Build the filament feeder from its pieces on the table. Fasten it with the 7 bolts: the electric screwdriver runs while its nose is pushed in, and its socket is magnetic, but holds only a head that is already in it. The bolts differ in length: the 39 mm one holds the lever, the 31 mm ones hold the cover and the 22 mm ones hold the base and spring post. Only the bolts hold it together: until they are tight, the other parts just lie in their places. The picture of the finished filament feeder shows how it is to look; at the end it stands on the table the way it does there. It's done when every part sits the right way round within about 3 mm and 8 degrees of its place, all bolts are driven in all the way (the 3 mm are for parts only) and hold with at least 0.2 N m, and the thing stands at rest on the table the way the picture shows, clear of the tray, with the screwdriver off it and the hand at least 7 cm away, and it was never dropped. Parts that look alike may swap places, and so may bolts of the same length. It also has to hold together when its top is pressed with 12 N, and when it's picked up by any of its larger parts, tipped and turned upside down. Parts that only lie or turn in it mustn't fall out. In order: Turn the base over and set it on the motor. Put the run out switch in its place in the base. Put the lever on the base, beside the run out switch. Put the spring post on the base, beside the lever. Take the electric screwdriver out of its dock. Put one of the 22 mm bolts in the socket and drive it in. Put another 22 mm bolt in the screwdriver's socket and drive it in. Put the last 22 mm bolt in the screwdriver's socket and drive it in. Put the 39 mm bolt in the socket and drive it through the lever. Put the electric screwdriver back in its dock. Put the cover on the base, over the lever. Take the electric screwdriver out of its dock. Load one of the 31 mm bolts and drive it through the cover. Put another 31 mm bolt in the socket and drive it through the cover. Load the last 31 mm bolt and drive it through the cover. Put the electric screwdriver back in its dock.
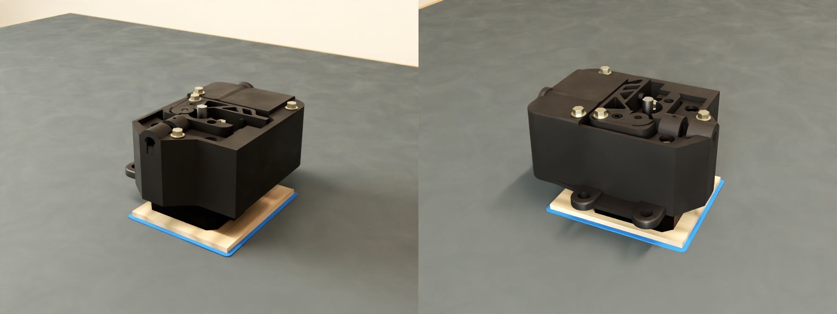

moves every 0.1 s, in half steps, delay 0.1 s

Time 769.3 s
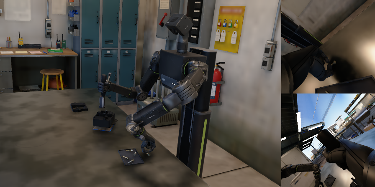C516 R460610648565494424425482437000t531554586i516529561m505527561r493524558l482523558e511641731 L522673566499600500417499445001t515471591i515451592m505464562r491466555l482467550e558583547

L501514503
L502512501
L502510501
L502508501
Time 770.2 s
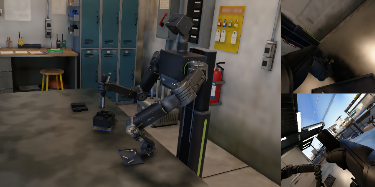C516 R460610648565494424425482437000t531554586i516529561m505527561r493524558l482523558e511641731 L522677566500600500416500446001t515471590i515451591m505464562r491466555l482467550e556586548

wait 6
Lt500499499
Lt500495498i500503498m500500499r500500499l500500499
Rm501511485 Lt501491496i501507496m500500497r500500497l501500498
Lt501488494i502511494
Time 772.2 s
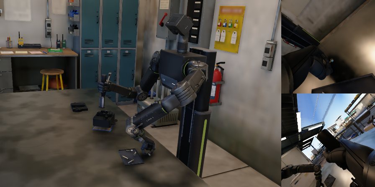C516 R460610648565494424425482437000t531554586i516529561m504527561r493524558l482523558e511641731 L522677566500600500416500446000t515465589i516454590m505463553r492466548l482466544e556586548

Lm500499499
hold
Lr500499499e512522499
Ll500499500
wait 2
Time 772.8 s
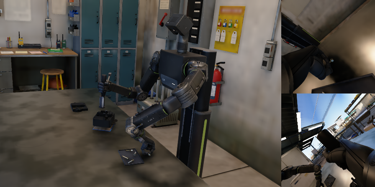C516 R460610648565494424425482437000t531554586i516529561m504527561r493524558l483523558e511641731 L522677566500600500416500446000t515465589i516454590m505462552r492464547l482465543e558587548

Lt502487493
Rm500511485
hold
hold
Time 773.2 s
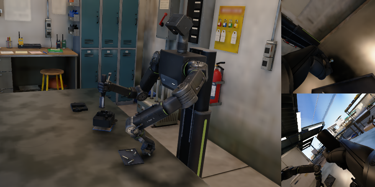C516 R460610648565494424425482437000t531554586i516529561m505527561r493524558l483523558e511641731 L522677566500600500416500446000t515465589i516454590m505462552r492464547l482465543e558588548

hold
hold
Li503513491
hold
hold
hold
hold
hold
Rr499513483
hold
hold
hold
hold
Rl498511481
hold
hold
hold
hold
Rr498513484
Rl499512480
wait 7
Lt502488493
hold
hold
hold
Li503514490
hold
hold
hold
Rr499513484 L500496500
L500484500
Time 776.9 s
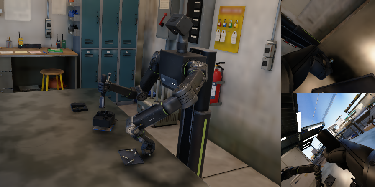C516 R460610648565494424425482437000t531554586i516529561m505527561r493524558l482523558e511641731 L522676566500600500416500446000t515465589i516454590m505462552r492464547l482465543e558588548

L498472499499500502500e497474496
L493460497493504505500e494458495
L484458492486508511500e490448497
L472462484478512518500
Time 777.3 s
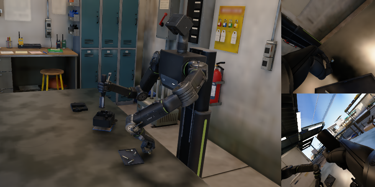C516 R460610648565494424425482437000t531554586i516529561m505527561r493524558l482523558e511642731 L522673566498600499416498446000t515465589i516454590m505462552r492464547l482465543e558584547

L463468475473516524500
L458474471469520527500
L457476470467520526500
Rr498513484 L457476470467520526500e489470504
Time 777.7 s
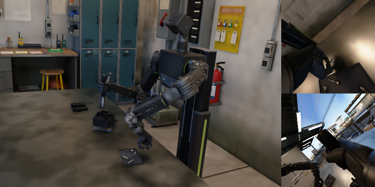C516 R460610648565494424425482437000t531554586i516529561m505527561r493524558l482523558e511641731 L516667562486598486413481455000t515465589i516454590m505462552r492464547l482465543e558577547

Re496504500 L457474470466520528500
L457474470466522528500
L455476469466522528500
L455474469466520528500
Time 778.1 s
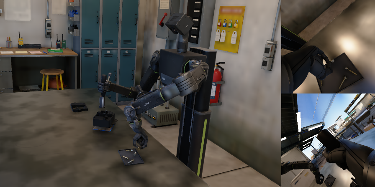C516 R460611648565494424425482437000t531554586i516529561m505527561r493524558l482523558e511641731 L507663556468590470413460471000t515465589i516454590m505462552r492464547l482465543e557574547

L457476470466520528500
L455476469465520530500
L455478469466522528500
L456478467466522528500
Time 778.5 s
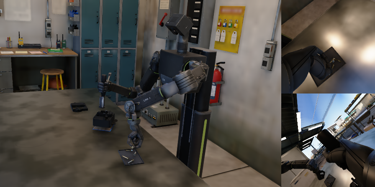C516 R460610648565494424425482437000t531554586i516529561m505527561r493524558l482523558e511641731 L499659550451576459419443491000t515465589i516454590m505462552r492464547l482465543e557571547

L456478467466522528500
L456478467465520530500
L456478467466520528500
L454478467466520528500e504526497
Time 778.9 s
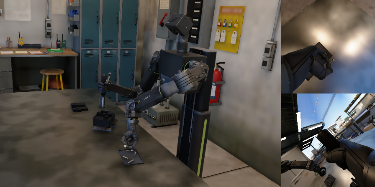C516 R460610648565494424425482437000t531554586i516529561m505527561r493524558l482523558e511641731 L490655544434558453429431513000t515465589i516454590m505462552r492464547l482465543e556571547

Re498498499 L454480467466520528500
L457480466466522528500e511538496
L458480471466522528500e513540495
L464484478468524529500
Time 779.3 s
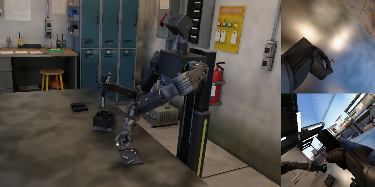C516 R460610648565494424425482437000t531554586i516529561m505527561r493524558l482523558e511642731 L481651538421538452444425534000t515465589i516454590m505462552r492464547l482465543e556574547

L468484484468526529500
L470486492469528527500e514538498
Rl498511480 L476488499470530525500
L480490508473530524500
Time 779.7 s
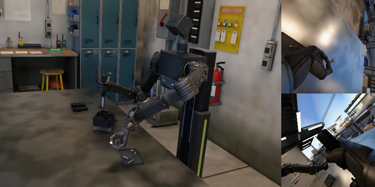C516 R460610648565494424425482437000t531554586i516529561m505527561r493524558l482523558e511642731 L475648536411518458460425553000t515465589i516454590m505462552r492464547l482465543e558580547

L482490518473532524500
L486494529473534523500e513532502
Rl499512480 L490496535474536521500e520540501
L495498542475538519500
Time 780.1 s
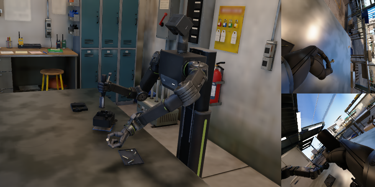C516 R460610648565494424425482437000t531554586i516529561m505527561r493524558l482523558e511642731 L471645538404500473481431570000t515465589i516454590m505462552r492464547l482465543e560585547

L501498549477538520500
L502498556478540518500
R504496497 L502500561479540516500
R510488480502498501500 L503502563479542516500e512528503
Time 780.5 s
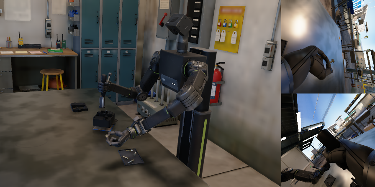C516 R460610648565494424425482437000t531554586i516529561m505527561r493524558l482523558e511641731 L469644547401485498507442581000t515465589i516455590m505462552r492464547l482465543e563590547

R516476457502496501500 L503500563479542516500
R526464428500494500500r499513484 L501500563479542516500
R531454408500492500500 L501500563479542516500
R535448395500490500500i502508481 L500502564477542515500
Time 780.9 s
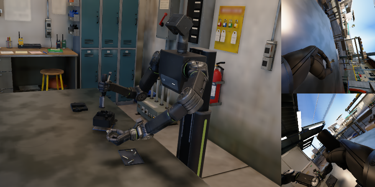C516 R462608642567494426426482435000t531554586i516529561m505527561r493524558l482523558e509641728 L469644558405478524532454583000t515465589i516455590m505462552r492464547l482465543e565594547

R537446391502490501500 L500500564477540515500e496520509
R538444390502490501500 L500498564480540515500
R537444391502492501500 L500496564480540515500
R540442390502492501500t498509494 L500496564480542515500
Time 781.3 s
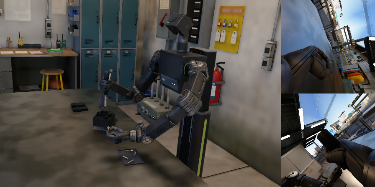C516 R467599624571493430430483430000t531554586i517529561m505527561r493524558l482523558e503639717 L469644570416474548554468578000t515465589i516455590m505462552r492464547l482465543e564597548

R542442391502492501500r498513484e451466432 L499498566477542515500
R542442391502490501500e440452440 L497496565479542516500e476512513
R541444393500490500500e430438448 L496496567479540516500e480516513
R538446394500492500500e429428450 L499496566480540515500t503488493
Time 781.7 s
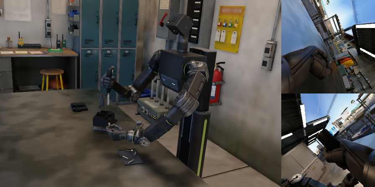C516 R474590606575494435435483426000t531554586i517529561m505527561r493524558l482523558e495634705 L469644581433475569574482565000t515465589i516455590m505462552r492464547l482465543e560598550

R535452401502494501500e442430445 L498496564480536515500
R528468420501496503500 L499496553483532512500
R521482443501496503500 L499498539487524509500
R513494469i501509481 L501500525
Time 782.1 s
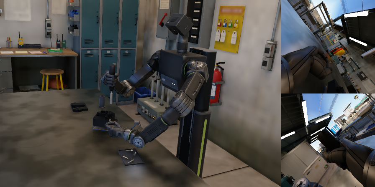C516 R480583589579493439439483423000t531554586i517529561m505527561r493524558l482523558e486624696 L469644592451478585587496549000t515465589i516455590m505462552r492464547l482465543e556599552

R506496487502500501500
L502498505497502501500
hold
hold
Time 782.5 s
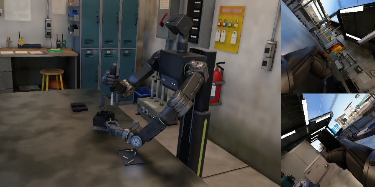C516 R481582584580494440440484422000t531554586i516529561m505527561r493524558l482523558e486622692 L469644595457480588590499544000t515465589i516455590m505462552r492464547l482465543e554599553

hold
hold
hold
hold
hold
hold
hold
hold
Rt497509495
hold
hold
hold
hold
hold
hold
hold
hold
hold
hold
hold
hold
hold
hold
hold
Rt498509493
hold
hold
hold
hold
hold
Rt497508495
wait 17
Rt498508495
hold
Ri501509482
hold
hold
Rl499512480
hold
hold
hold
hold
hold
hold
hold
hold
hold
hold
hold
hold
Rl499511480
hold
hold
Rm501511485
hold
hold
Rm500511485
hold
Rl498511480
hold
hold
Rm499511485
hold
hold
hold
Rl499512480
hold
hold
hold
hold
hold
Rm500511485
hold
Rr499513485
hold
hold
hold
hold
hold
Rr498513484
hold
hold
hold
R500506504 L501494503500498500500
R499526506 L501484503501492498500
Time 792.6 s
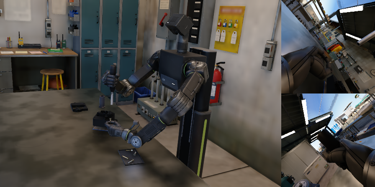C516 R481582584579494440439484422000t531555585i516529561m505527561r493524558l482523558e486622692 L469644595457481588590499544000t515465589i516455590m505462552r492464547l482465543e554599553

R496546509 L501480503501488498500
R497560512 L503480504501490498500
R497558512 L503486504
R498544508e515518505 L501490503
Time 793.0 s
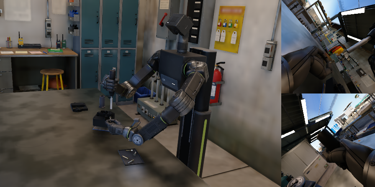C516 R480590585579494439439484422000t531555585i516529561m505527561r493524558l482523558e488626693 L469641595452481586587498549000t515465589i516455590m505462552r492464547l482465543e556598552

R501528503 L501492503
R502514501
hold
R503500504
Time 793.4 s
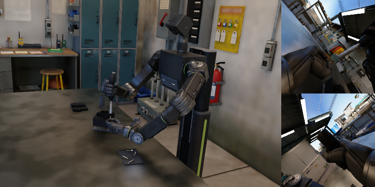C516 R480595585579493439439484422000t531555585i516529561m505527561r493524558l482523558e491628694 L469640595452481585587498549000t515465589i516455590m505462552r492464547l482465543e557598551

hold
hold
hold
Ri502509481
hold
hold
hold
hold
hold
hold
hold
hold
hold
hold
hold
Ri501509482
hold
hold
Rr498513483
hold
Rt497508495
hold
hold
hold
hold
Rr499513484
hold
hold
hold
hold
hold
hold
hold
hold
hold
hold
hold
Rt498508495
hold
Rr498513484
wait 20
Rm501511486
hold
hold
hold
hold
Rm499511486
hold
hold
hold
Rr499513484
hold
hold
hold
hold
Rm500511485
hold
hold
Rr498513484
hold
hold
hold
hold
hold
hold
hold
hold
L501498503500498500500
L501496503
L503496504
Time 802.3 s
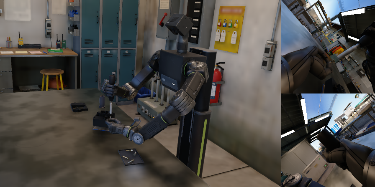C516 R480596586579494439439484422000t531554585i516529561m505527561r493524558l482523558e491628694 L469640595452481585587498549000t515465589i516455590m505462552r492464547l482465543e557598551

L503492504
L503488504
L501484503
L501484503
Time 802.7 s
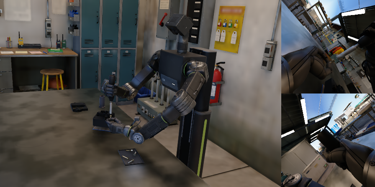C516 R480596586579494439439484422000t531554585i516529561m505527561r493524558l482523558e491628694 L469640595451481585587498549000t515465589i516455590m505462552r492464547l482465543e558597551

L501486503
L501490503
L501492503
hold
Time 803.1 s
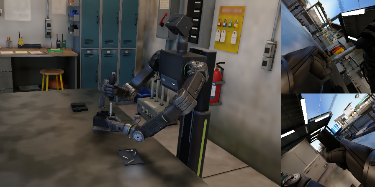C516 R480596586579494439439484422000t531554585i516529561m505527561r493524558l482523558e491628694 L469637595451481585587498550000t515465589i516455590m505462552r492464547l482465543e558596550

Ri502509481 L502494501
L502494501
L501494503
L501494503500496500500
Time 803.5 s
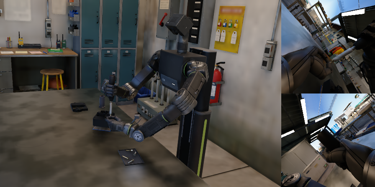C516 R480596586579494439439484422000t531554585i517529561m505527561r493524558l482523558e491628694 L469637595451481585587498549000t515465589i516455590m505462552r492464547l482465543e559596550

L503494504503484495500
L505496504503480493500
L503498504501494498500
L501500503497516507500
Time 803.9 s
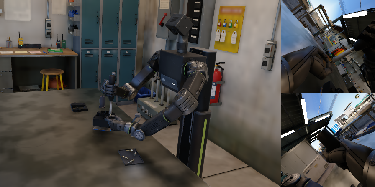C516 R480596586579494440439483422000t531554585i517529561m505527561r493524558l482523558e491629694 L469636595447481582584496554000t515465589i516455590m505462552r492464547l482465543e560596549

L497500501494532513500
L497500501494530513500
L499498502498508504500
L503498504503490495500
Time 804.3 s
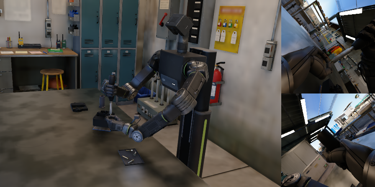C516 R480596586579493440439483422000t531554585i517529561m505527561r493524558l482523558e491629694 L469636595454480587588500547000t516466589i516455590m505462552r492464547l482465543e558596550

L505496503503484493500
hold
R501498503i501509482
hold
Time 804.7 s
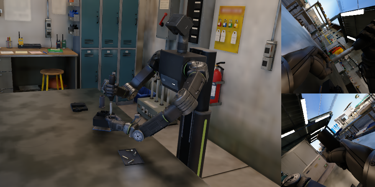C516 R480595586579494440439483422000t531554585i517529561m505527561r493524558l482523558e491629694 L469636595451480585587499549000t516466589i516455590m505462552r492464547l482465543e560596550

hold
hold
L503498504
hold
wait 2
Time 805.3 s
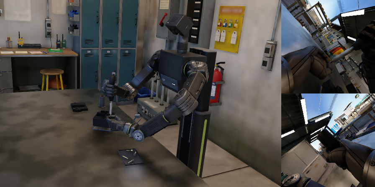C516 R480596586579493440439484422000t531554585i516529561m505527561r493524558l482523558e491629694 L469636595451480585587498550000t516465589i516455590m505462552r492464547l482465543e560596550

hold
hold
hold
hold
hold
hold
hold
Rr499513484
hold
hold
hold
hold
hold
Rr498513484
hold
hold
Rt498508495
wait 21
Lt501488493
hold
hold
hold
hold
hold
hold
hold
Lt501494497i502507495
Lt501500500i500501500
Rm499511486 Lt500501500i498499500
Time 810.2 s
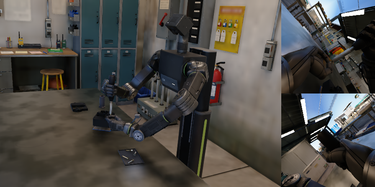C516 R480596586579493440439484422000t531554585i516529561m505527561r493524558l482523558e491629694 L469636595451480585587498550000t515465589i518455591m505462552r492464547l482465543e560596550

Lt500502500
Lt500502500i499498499
Lt500503500i500497500
Lt500507501i499493500m500501504r500500502l500502502
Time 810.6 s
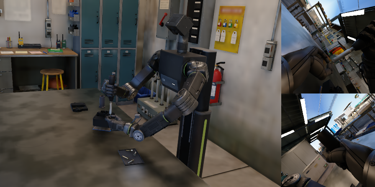C516 R480596586579494439439484422000t531554585i516529561m504528561r493524558l482523558e491628694 L469636595451480585587498550000t516467589i516453591m505462552r492464547l482465543e560596550

Lt499507501m500502506r500501503l500501502
Li499495501m500501507r500502506l501502504
Lt499503500i499498501m500500505l500501502
Rm500511485 Lm500500504r500500503
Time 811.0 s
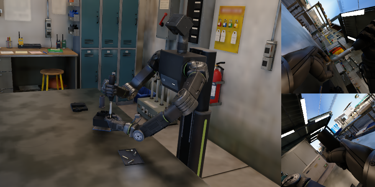C516 R480596586579494439439484422000t531554585i516529561m504528561r493524558l482523558e491628694 L469636595451480585587498550007t515474590i515446591m505464558r492465550l482466545e560596550

Lr500500502l500500501
hold
Lr500500502l501500503
R497496512t497508495
R489494528
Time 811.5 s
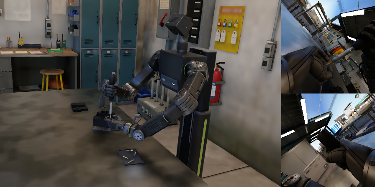C516 R480596586579494439439484422000t531554585i516529561m504527561r493524558l482523558e491629694 L469636595451480585587498550008t514476590i515445592m505464562r492466555l482467549e560596550

R479496552499502502500 Ll500500501
R471504579499506502500
R465510599499510502500
R466516612499512502500m500511486e508518597
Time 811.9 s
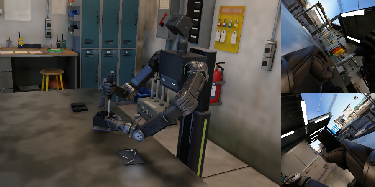C516 R476596594578494438438483424000t530554585i516529561m504527561r493524558l482523558e491630699 L469636595451480585587498550008t514476590i515445592m505464562r492466555l482467550e560596550

R465518619500512500500
R466518621500512500500
R466520621499512502500
R465518619499512502500
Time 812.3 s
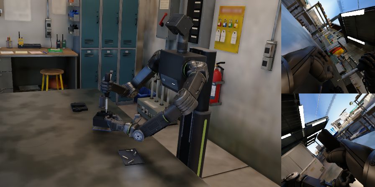C516 R470599613573493432432483429000t530554585i516529561m505528561r493524558l482523558e493633716 L469636595451480585587498550008t514476590i515445592m505464562r492466555l482467550e560596550

R466518617499512502500
R467520615499512502500
R473526602500510500500
R480534577500508500500
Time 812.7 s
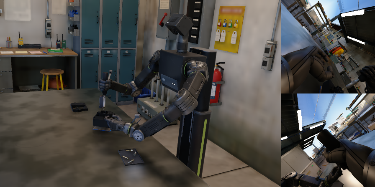C516 R463603633567493426426483435000t530554585i516529561m505528561r493524558l482523557e499634731 L469636595451480585587498550008t514476590i515445592m505464562r492466555l482467550e560596550

R490536548
R496532522
R500524509
R503514504
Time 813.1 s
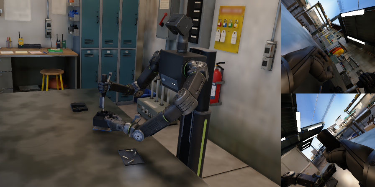C516 R461609640565493424424483437000t530554585i516529561m505528561r493524558l482523557e504636737 L469636595451480585587498550008t514476590i515445592m505464562r492466555l482467550e560596550

hold
R504502502m501511485
hold
Rt498508495
hold
